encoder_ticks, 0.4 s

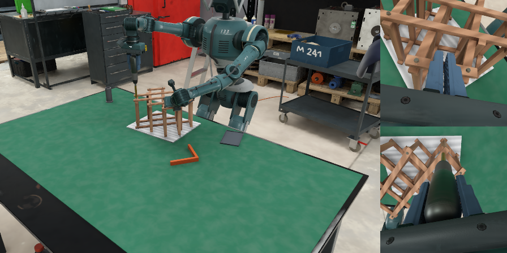R joints 104 20 -92 57 100 -99 18, 584 -154 346, 0 0 -100, 33 -94 0, 34. L joints 68 8 -51 27 105 -104 75, 538 53 186, -47 -72 -52, -83 55 -1, 4. Torso joints 420. Base. Camera 1646 1100 821, -69 -58 -44, -64 76 1
3227,2280,998,2701,3182,917,2256,34,2823,2136,1468,2353,3243,861,2897,4,420,0,0,2048

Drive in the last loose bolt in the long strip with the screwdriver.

3222,2280,998,2700,3181,921,2254,0,2822,2134,1464,2348,3237,864,2894,7,420,0,0,2048
